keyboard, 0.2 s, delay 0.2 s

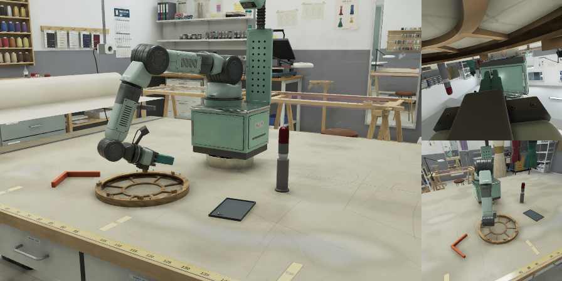R -150 392 1453, 80 31 52, -55 0 84, 6. Camera 465, 0 22 98, 100 0 0

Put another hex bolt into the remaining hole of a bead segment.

> a2 f6 w1 x6
